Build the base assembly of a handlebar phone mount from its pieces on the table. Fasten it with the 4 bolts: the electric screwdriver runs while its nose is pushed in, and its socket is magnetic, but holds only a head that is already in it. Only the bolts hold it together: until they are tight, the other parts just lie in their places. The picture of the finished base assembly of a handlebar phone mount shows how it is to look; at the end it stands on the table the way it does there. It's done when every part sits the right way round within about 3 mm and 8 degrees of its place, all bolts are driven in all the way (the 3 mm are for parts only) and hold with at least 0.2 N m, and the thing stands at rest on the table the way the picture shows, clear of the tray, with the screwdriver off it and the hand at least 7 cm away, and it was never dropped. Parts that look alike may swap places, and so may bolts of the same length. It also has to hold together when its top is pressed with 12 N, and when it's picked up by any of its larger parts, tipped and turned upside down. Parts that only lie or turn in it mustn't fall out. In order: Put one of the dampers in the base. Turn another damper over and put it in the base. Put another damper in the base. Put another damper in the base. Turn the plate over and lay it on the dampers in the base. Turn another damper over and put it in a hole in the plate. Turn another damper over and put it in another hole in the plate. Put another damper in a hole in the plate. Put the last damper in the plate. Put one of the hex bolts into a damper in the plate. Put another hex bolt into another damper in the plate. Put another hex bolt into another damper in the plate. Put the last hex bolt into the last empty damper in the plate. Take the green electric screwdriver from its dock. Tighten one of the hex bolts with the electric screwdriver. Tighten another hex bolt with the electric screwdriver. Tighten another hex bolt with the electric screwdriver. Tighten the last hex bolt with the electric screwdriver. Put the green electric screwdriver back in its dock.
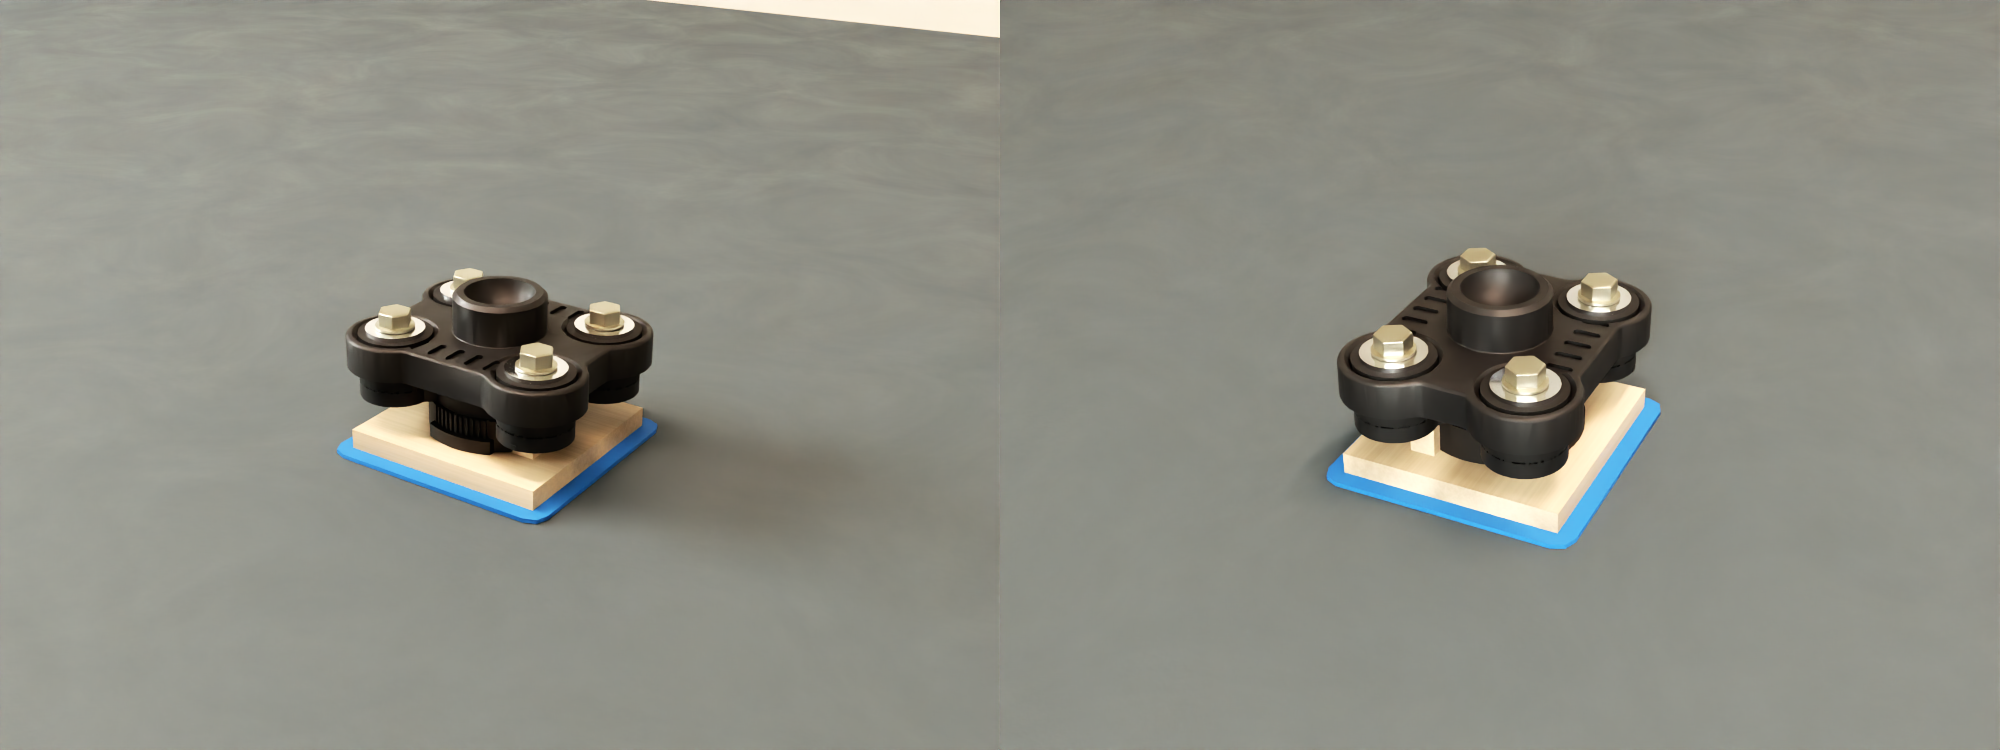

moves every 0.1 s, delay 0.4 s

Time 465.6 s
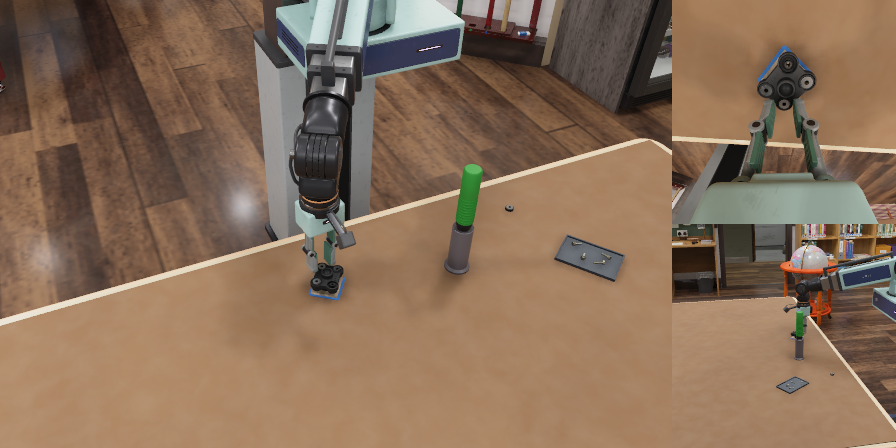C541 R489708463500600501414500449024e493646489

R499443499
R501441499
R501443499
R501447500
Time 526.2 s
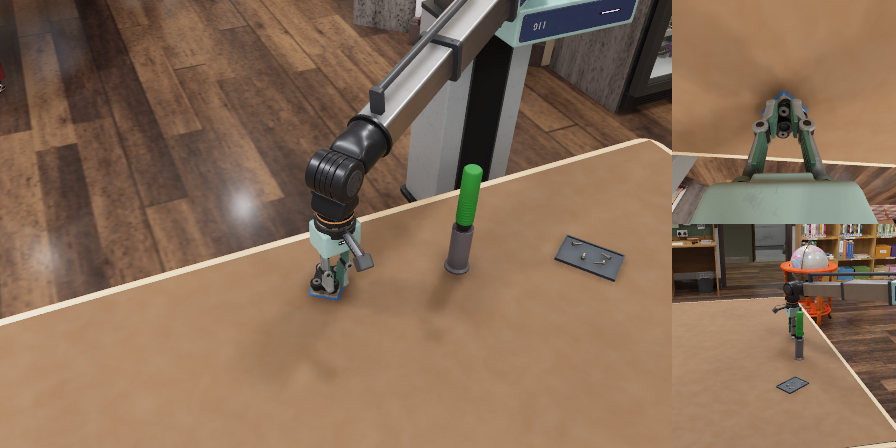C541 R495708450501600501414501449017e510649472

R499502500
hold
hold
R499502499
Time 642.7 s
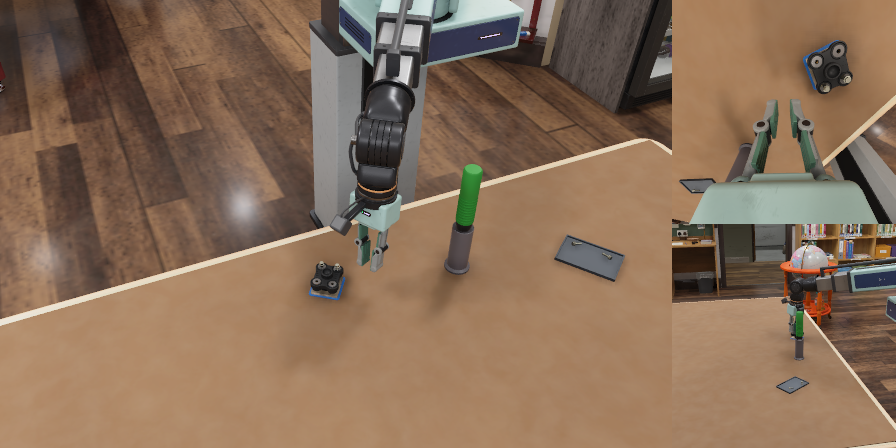C541 R512700456499600492421503561016e519640486

R553501483515504489500
R560501490510504493500
R564501499503503498500
R566501509496503503500
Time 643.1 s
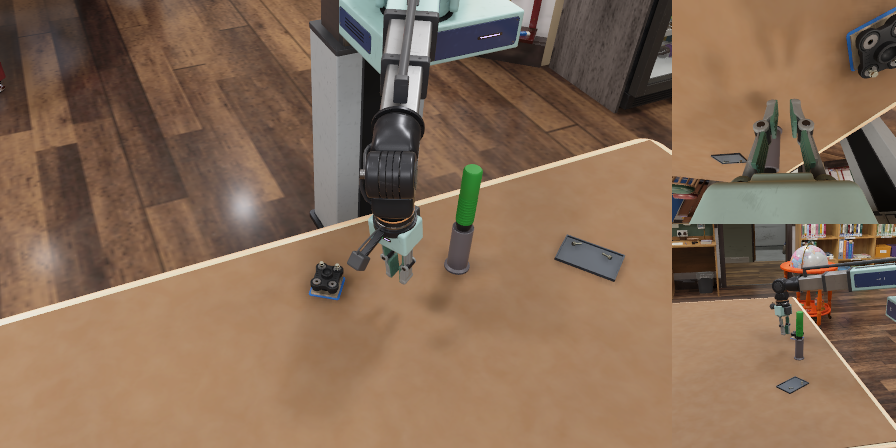C541 R524699448515598515424502565016e521641466

R566502516492502507500
R564504521491502508500
R562506524493502507500
R559506528496503503500
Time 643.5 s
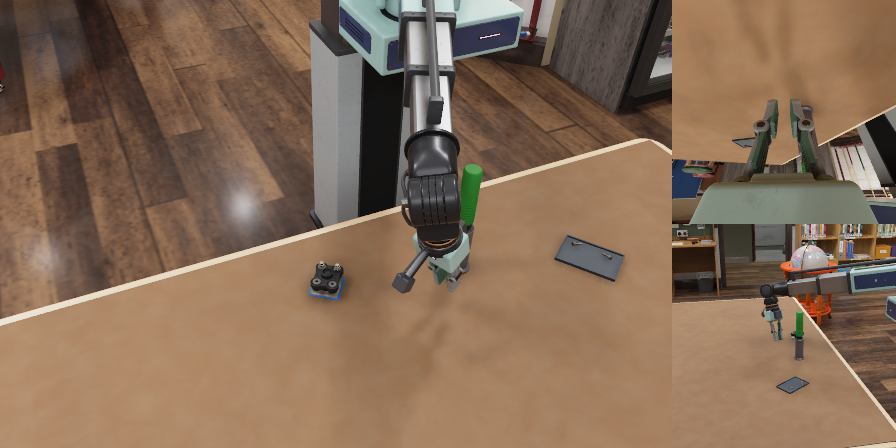C541 R545700444522595524427500568016e533643455

R556505531500503499500
R553504534504504495500
R551504536508505491500
R550503537511505488500
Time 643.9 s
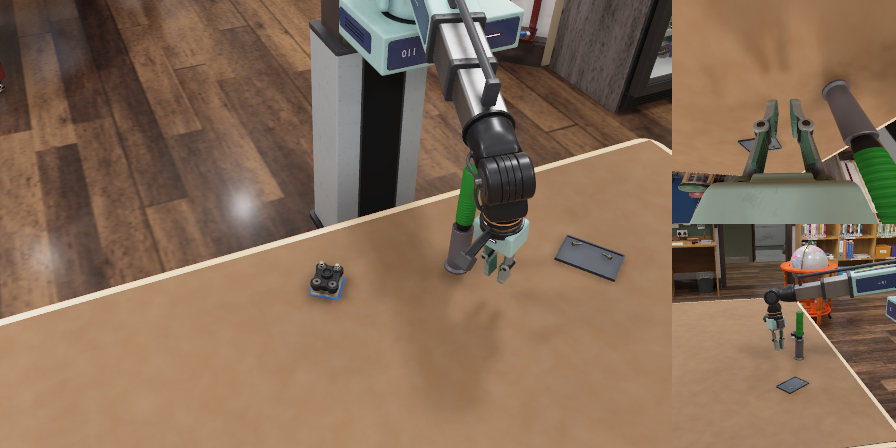C541 R568701452513598514429499570016e556642466

R549502538513506485500
R547503538514506484500
R545504538514506483500
R543504536513505484500
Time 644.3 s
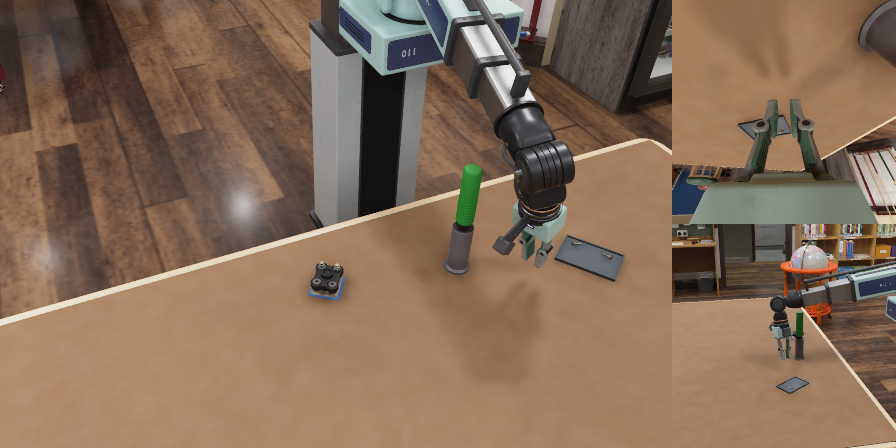C541 R587703464520596518432500574016e571644476

R537505531511504486500
R524509521508503490500
R512511511
hold
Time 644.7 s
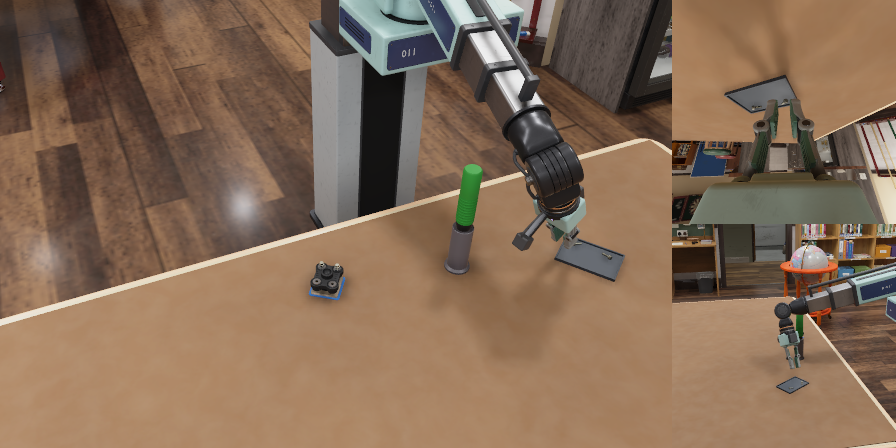C541 R603705477538587531438500578016e576649482

hold
R500501500
hold
hold
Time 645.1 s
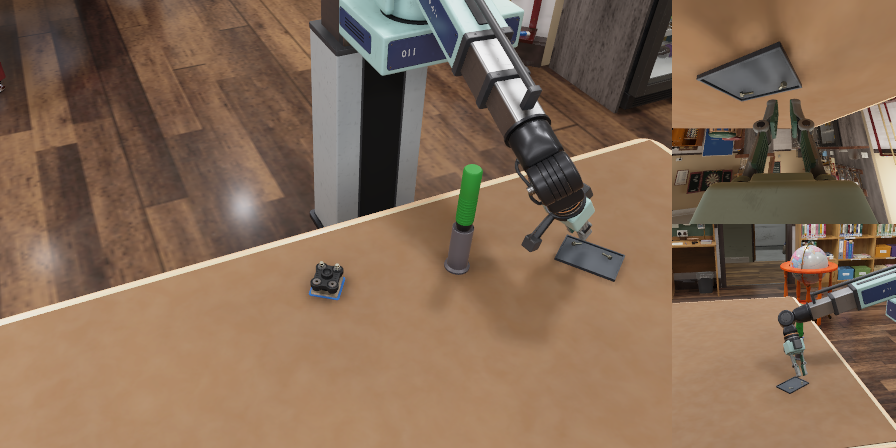C541 R611708484548580537440499580016e579656486

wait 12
R500501500
R500505500
R500510500
R501514499
R501514498501498499500
R502510496502495497500
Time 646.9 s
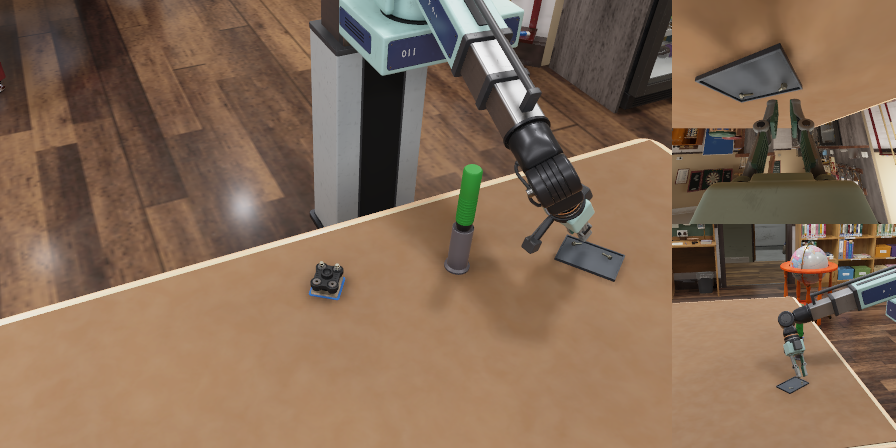C541 R611708484549579537440499580016e579657486

R502506494504492495500
R503502493506490493500
R503501493508489491500
R504500493510488490500
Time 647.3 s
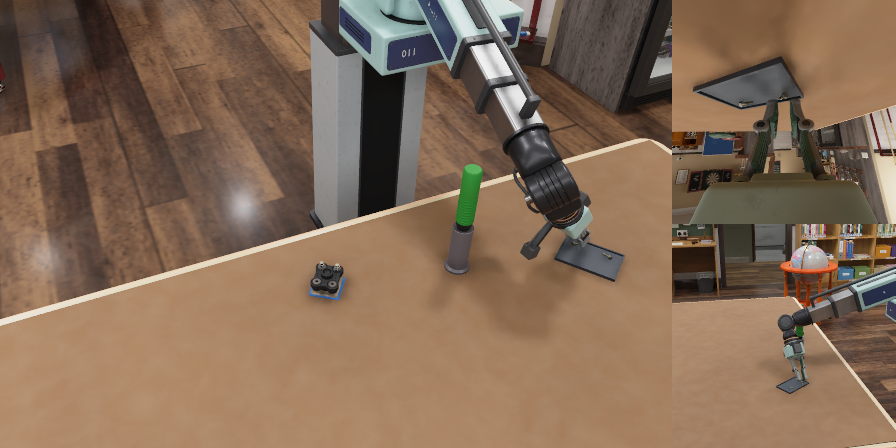C541 R611713484549579537440499580016e579660485

R504500493511488490500
R504500493511489491500
R503500494510490492500
R502501497
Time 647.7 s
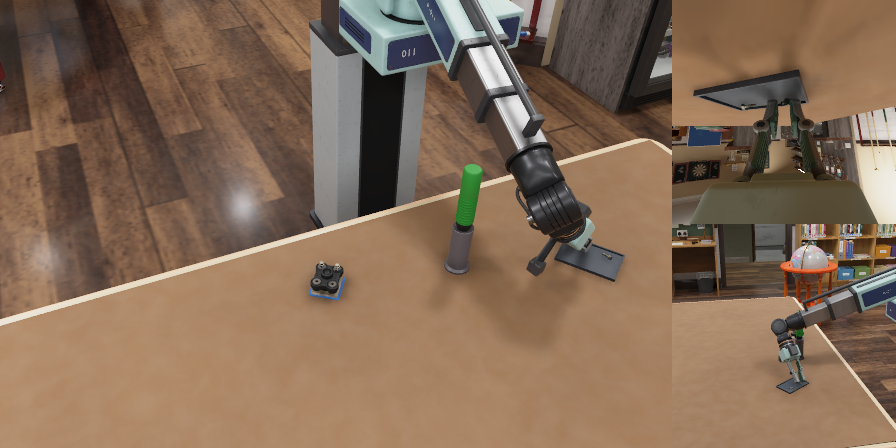C541 R612714482550573547432499573016e579665477

R501501499503497497500
hold
hold
hold
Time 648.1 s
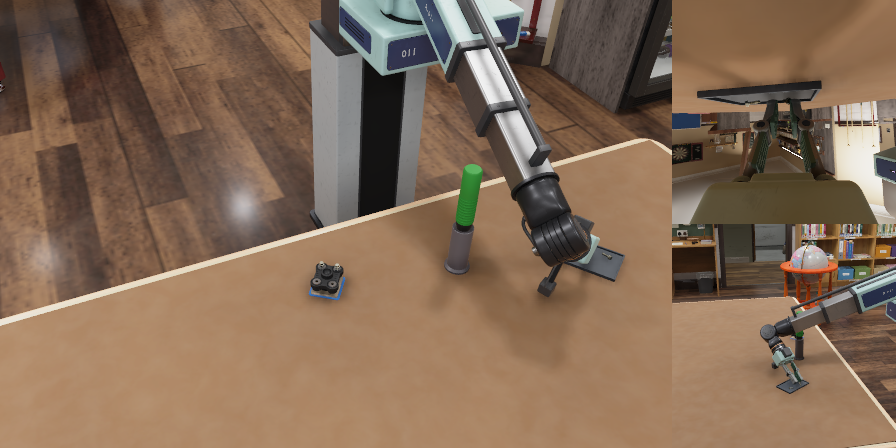C541 R613714479550560563422499563016e581672466

hold
hold
hold
hold
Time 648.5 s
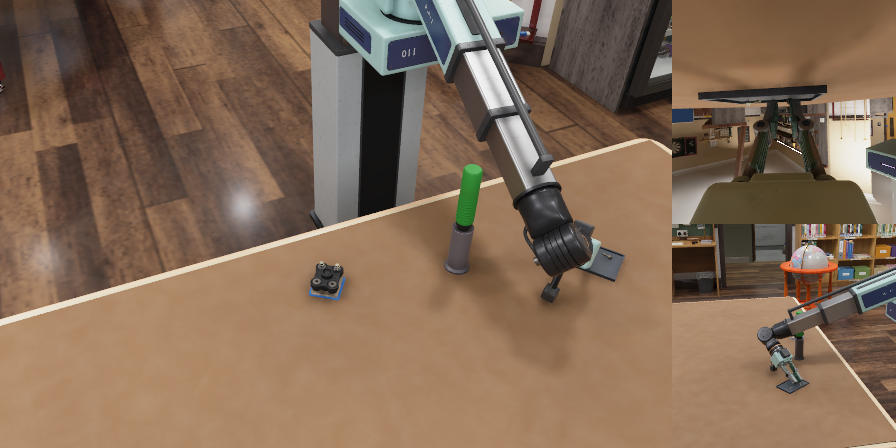C541 R614715478550557566421499561016e581674464

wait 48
R500499500
R500495500499501501500
R500491501497504503500
R500492503493508506500
R500495504490512509500
R500497504488514511500
R500498504488515512500
R500499504488515512500
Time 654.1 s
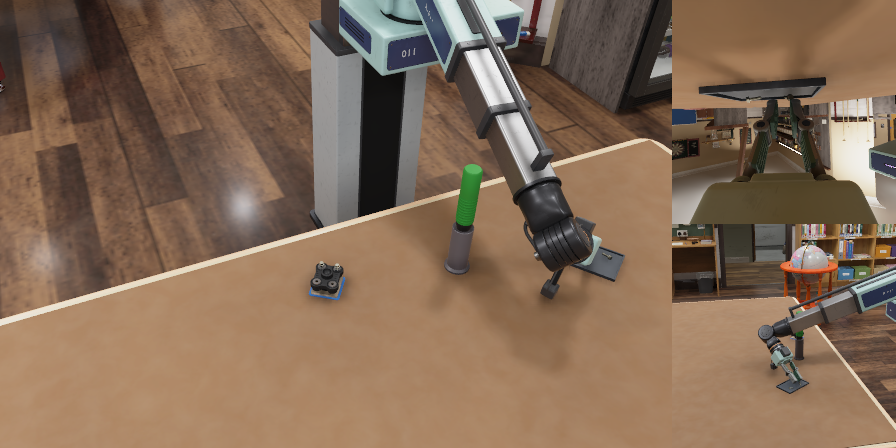C541 R614713479550559563422499563016e581672465

R501499505489515513500
R502498505490515513500
R501498504490515514500
R501499504491514513500
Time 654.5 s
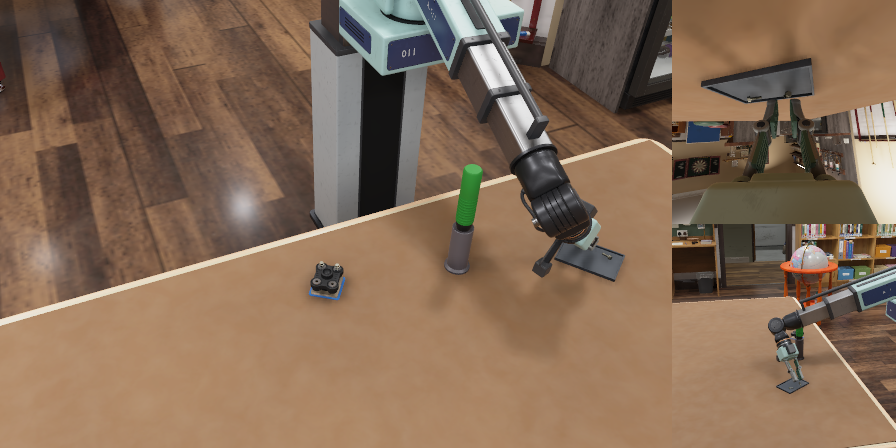C541 R614712481550573545434499575016e580663476

R501500503493512511500
R501500502496507507500
hold
hold
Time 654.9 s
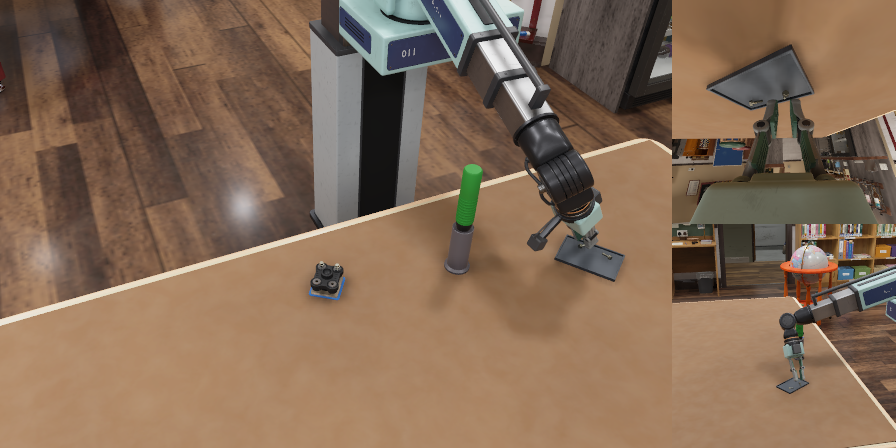C541 R615711483544586527449499586016e583656488

hold
hold
hold
hold
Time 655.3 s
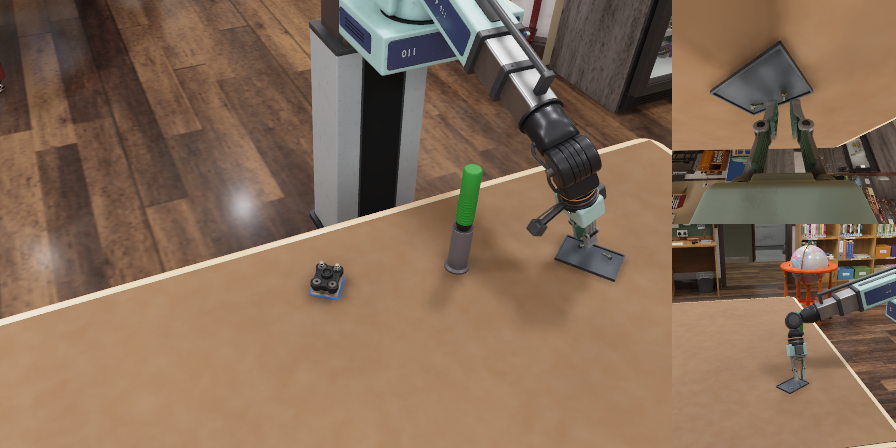C541 R615711484538590519456500590016e586653494

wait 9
R500501500500501500500
R500505500500502500500
R500508501500503500500
R499509501500503500500
R499508501500503500500
R499506500
hold
hold
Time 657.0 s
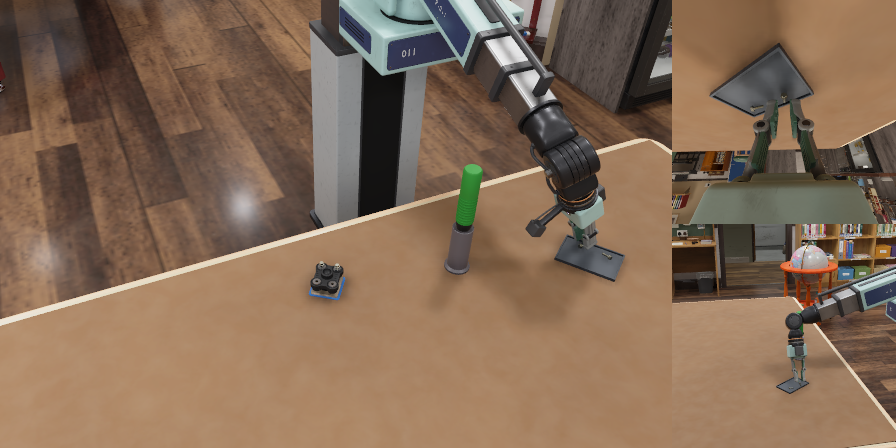C541 R615712484539590518458500591016e586654494

R500500500500500500491
hold
hold
hold
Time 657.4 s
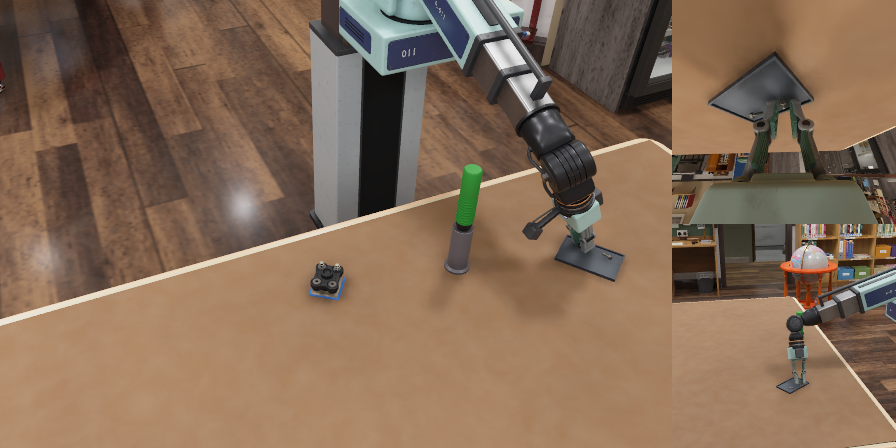C541 R615714484539590517460500592016e585656495

hold
hold
hold
hold
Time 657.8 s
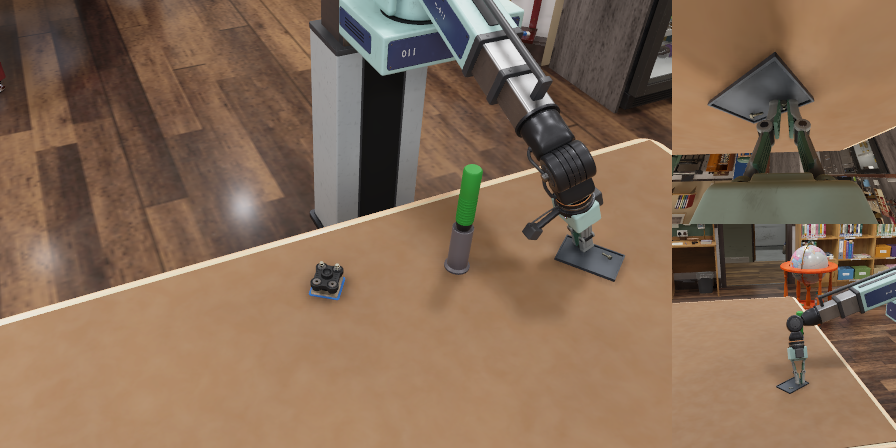C541 R615714484539590517460500592009e585656495

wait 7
R500499500500498500500
R500498499500494500500
R500497499500489500500
R500498498500484500500
R500499498500480500500
R500500497500478500500
R501500497500478500500
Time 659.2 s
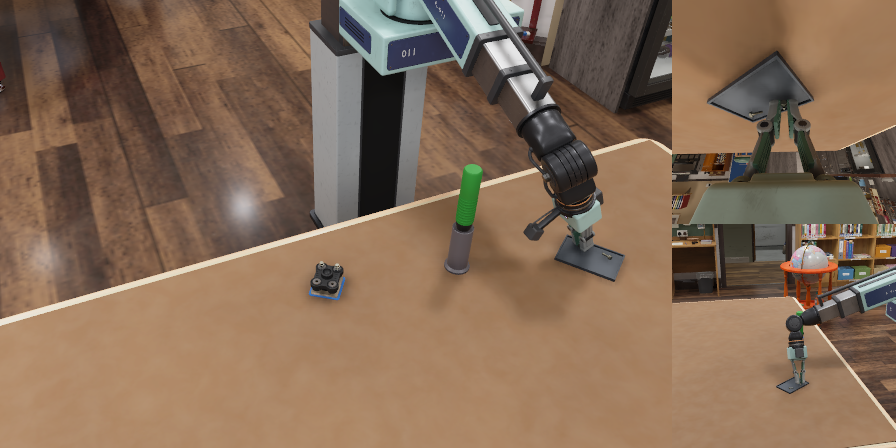C541 R615714484538590519456500590009e586656494

R501500497500478500500
R500501498500482500500
R500503499500487500500
R500503500500493500500
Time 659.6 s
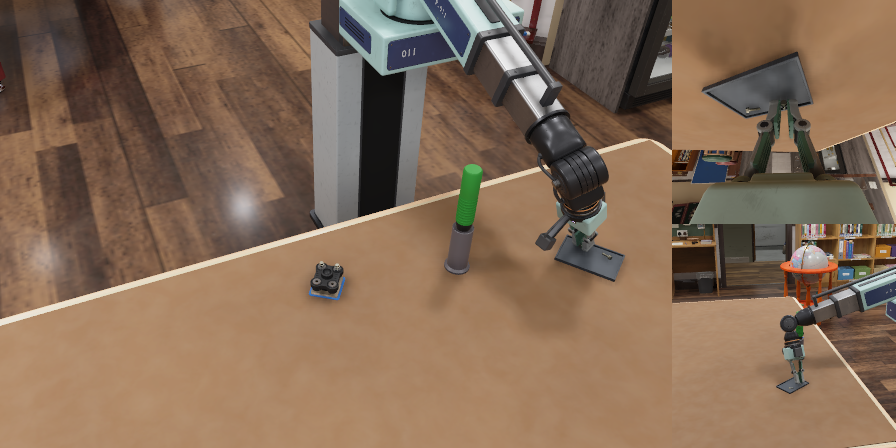C541 R614713482533590527436500577009e588656489

R500502500500496500507
hold
hold
hold
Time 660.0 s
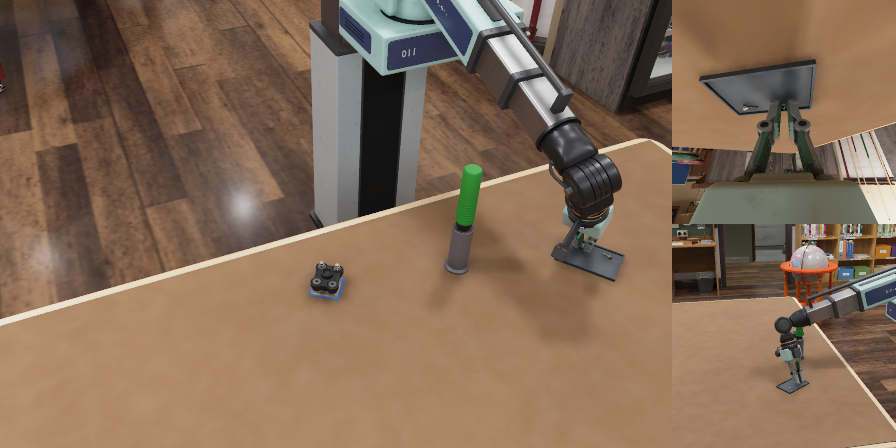C541 R614714481527590534422500562009e592656484

hold
hold
hold
R500500500502500499500
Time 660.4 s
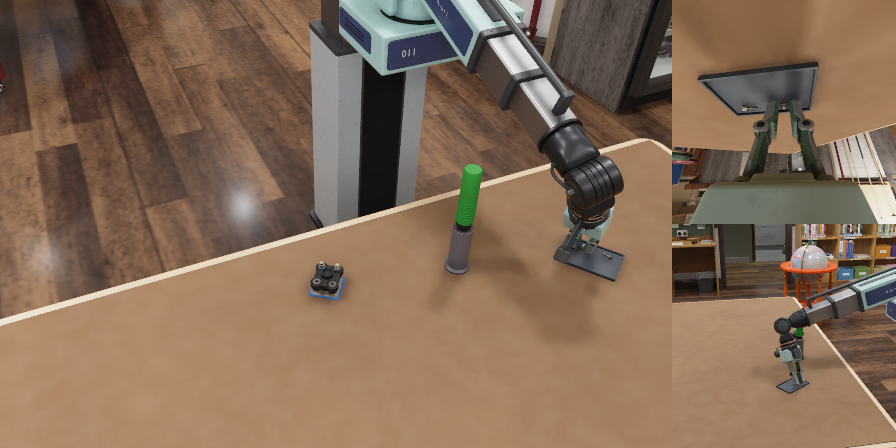C541 R614714481526590534420500561016e592657484

R500500500506500496500
R499499499510500492500
R499499498513500490500
R499498498515500489500
R499499498515500489500
R498499498515500488500
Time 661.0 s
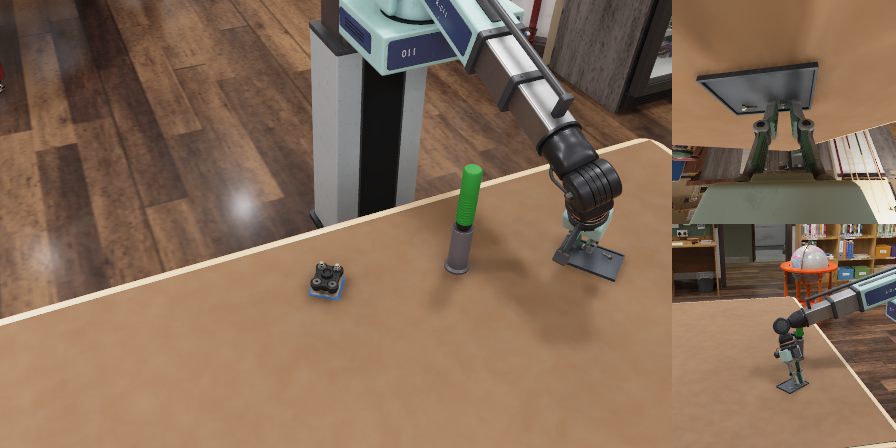C541 R614714481529588538421500561016e592658483

R498500498515500488500
R498500498515500489500
R499500498514500490500
R499500499510500493500
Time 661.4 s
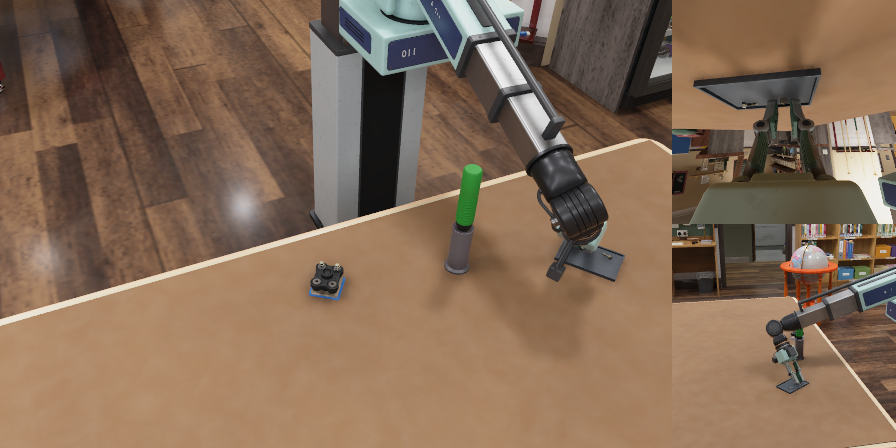C541 R614714481539576552421499561016e587663475

hold
hold
hold
hold
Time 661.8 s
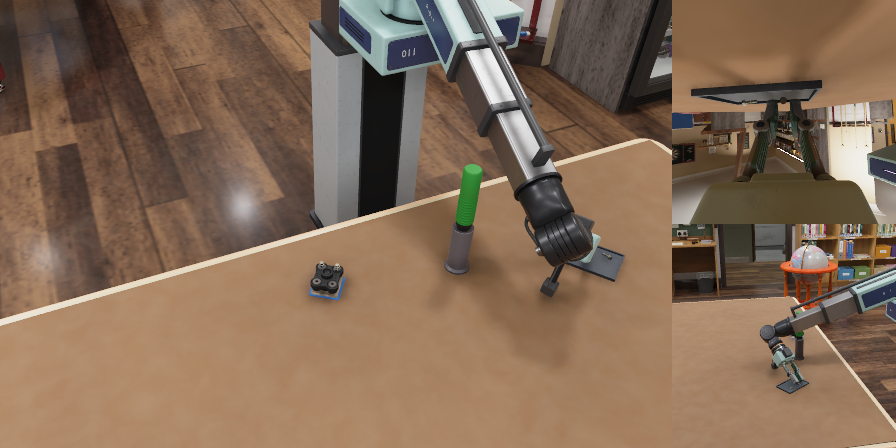C541 R613714480549560564421499561016e582671467

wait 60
R500501499
R500502499
R500502500500501500500
R500502500
hold
hold
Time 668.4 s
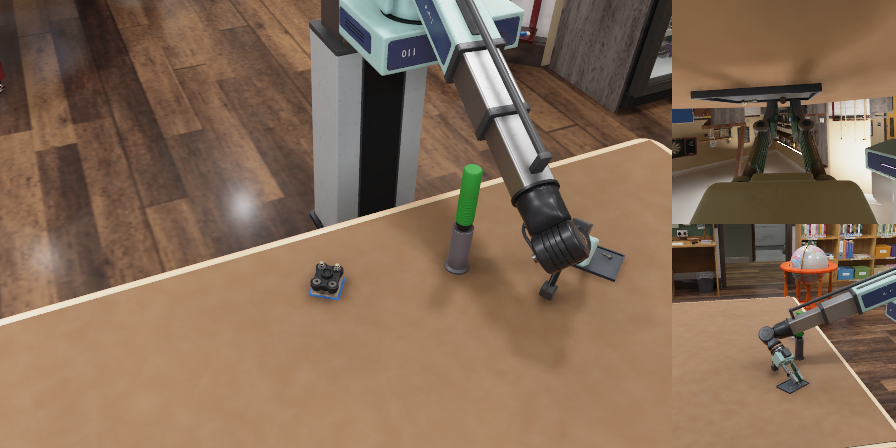C541 R613714480550557566421499561016e581673465

hold
hold
hold
hold
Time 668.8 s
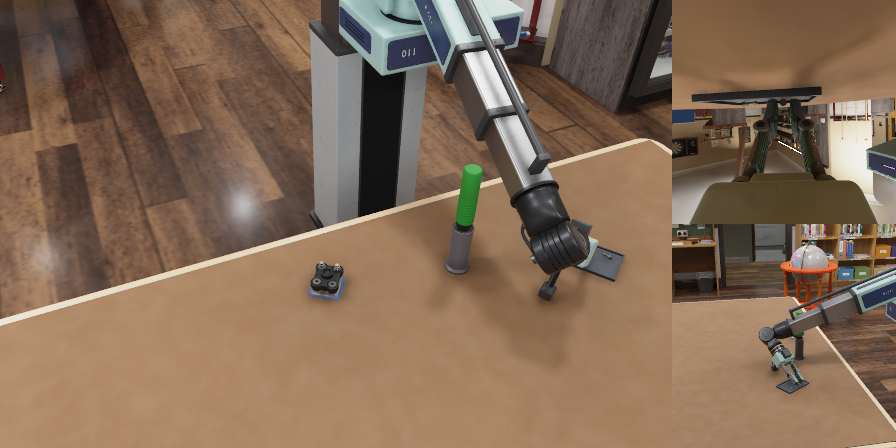C541 R613715480550557565421499562016e581674465

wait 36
R501500500500500500491
hold
hold
hold
hold
hold
hold
R499496501
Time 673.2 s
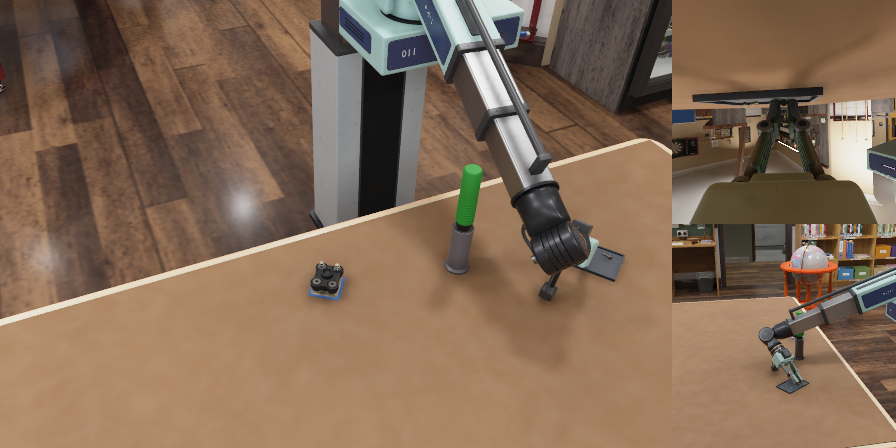C541 R613715480550557565421499562009e581674465

R499489501
R497482499499497501500
R495477494497492502500
R492480490495486503500
R489487488493482504500
R487493487492480504500
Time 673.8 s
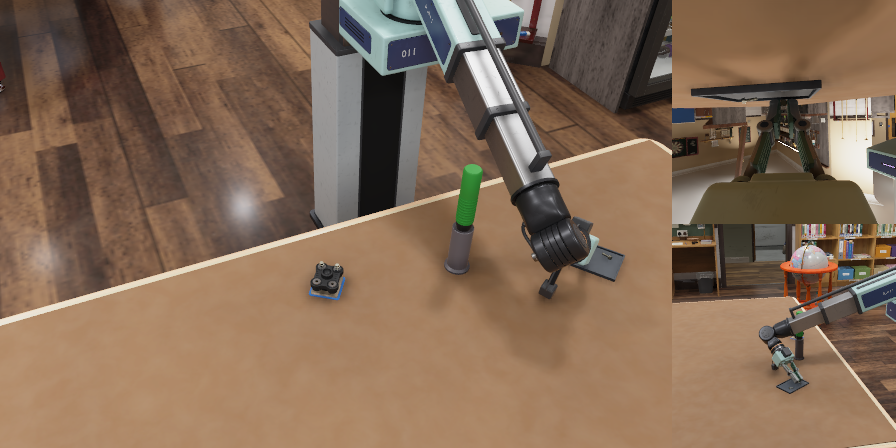C541 R613713480550557565421499561009e581673466

R487496486491479504500
R487497486491479504500
R487497486491479503500
R486497486491479503500
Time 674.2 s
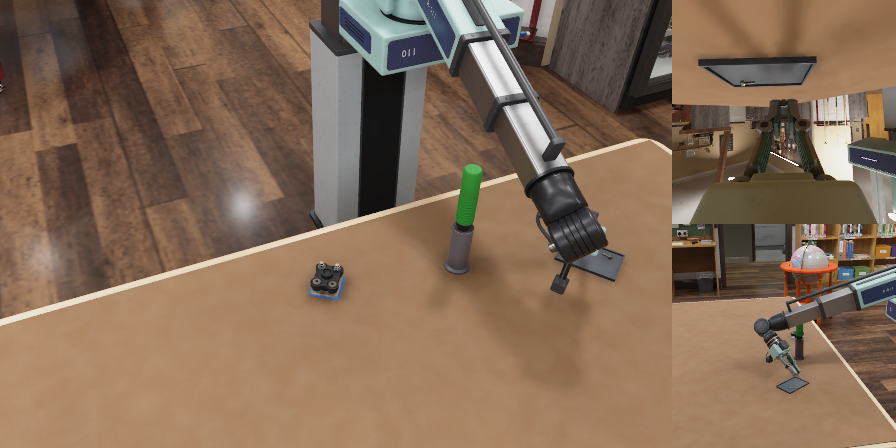C541 R610707476537563568412500548009e584665462

R486497486490479502500
R486497486490478501500
R485498486490478501500
R484497485490479500500
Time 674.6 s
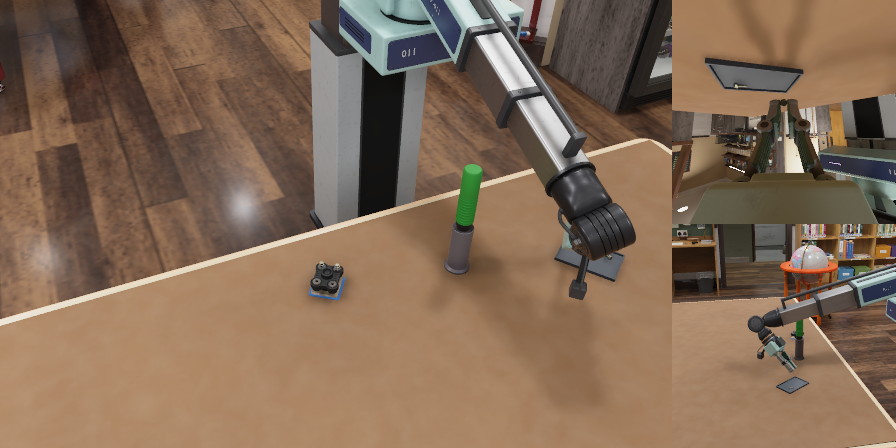C541 R606705471517571568403500524009e590659457

R483497484489479499500
R481497483489479498500
R479497481489479498500
R477497479489480498500
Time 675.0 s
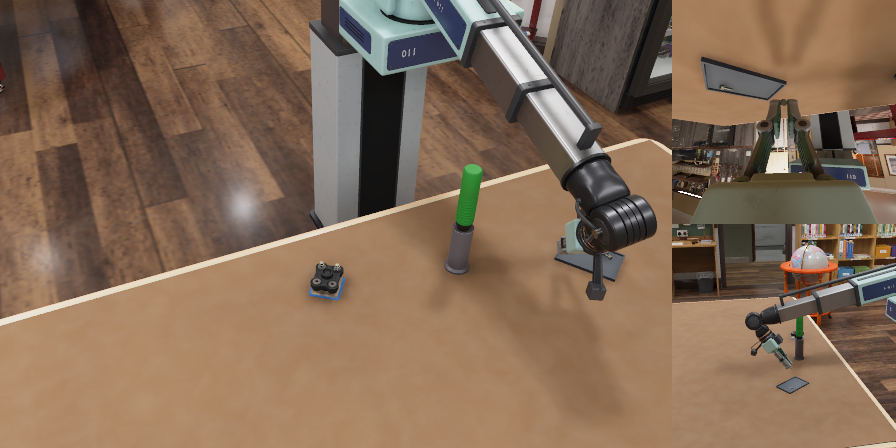C541 R601704465499579561400500498009e595655455

R475496476489480497500
R472496473489480496500
R468496468489480495500
R462497465489481494500
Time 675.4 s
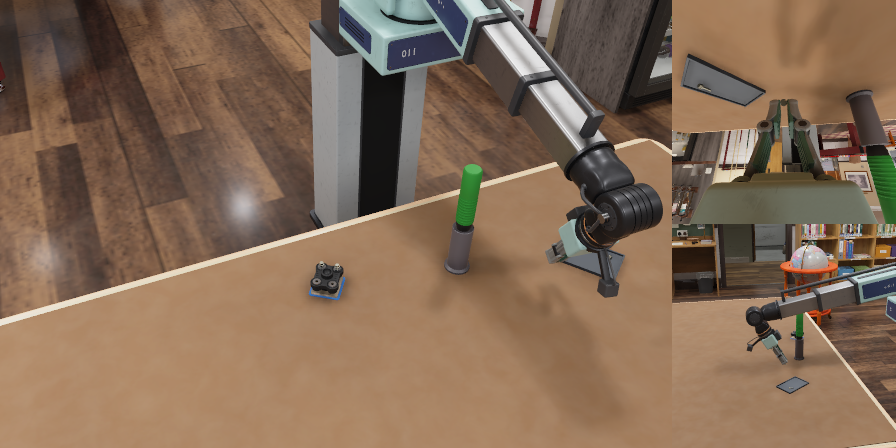C541 R594703459487587548404501473009e595650456

R456496464488481493500
R451496469488481492500
R447496477488481491500
R443498489489482491500
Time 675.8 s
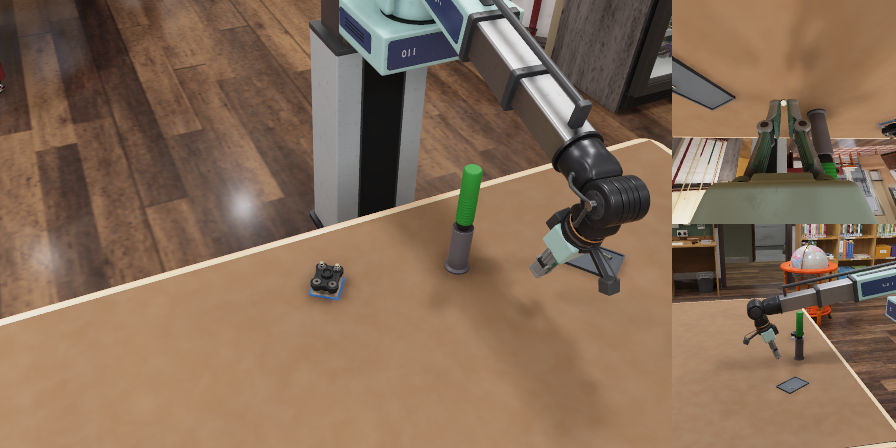C541 R584701449482593533413501450009e589646456

R441499499489482490500
R439500506490482490500
R437500510490482489500
R435500512491482489500
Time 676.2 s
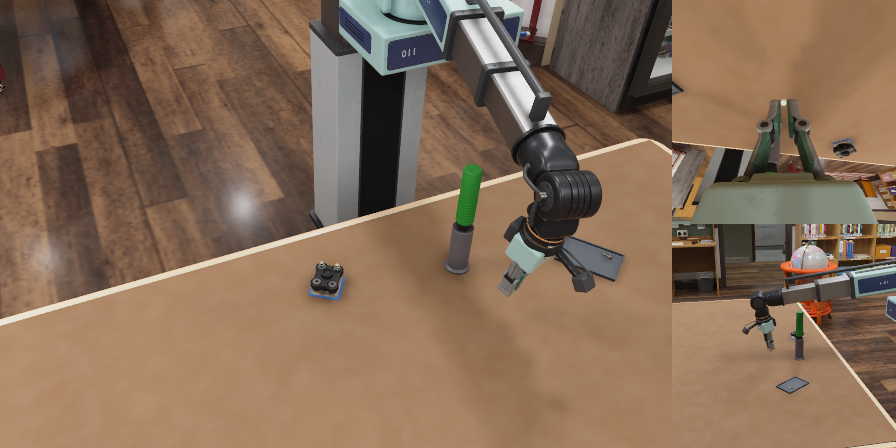C541 R567700438486598516427501432009e573642455

R435501514492482488500
R435502514493482488500
R435502513494482487500
R435502512494482487500
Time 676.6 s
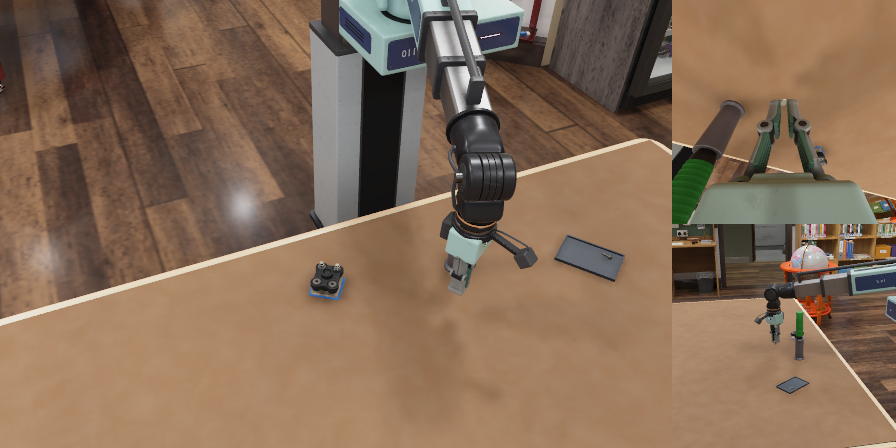C541 R546700440498600503444501417009e550641465

R434501512495482487500
R434502512496481487500
R434501512497481487500
R437503512498482487500
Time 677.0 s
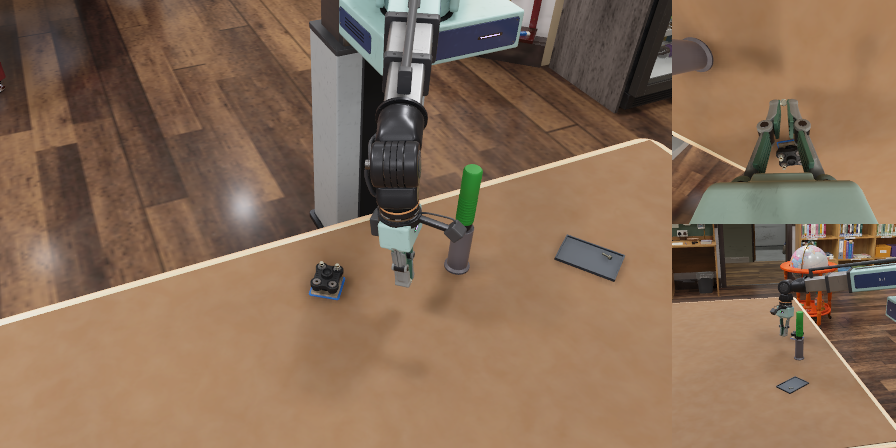C541 R523701445514599496463502407009e523641474

R441504511498483488500
R455507508499487491500
R472510505500492494500
R488509502
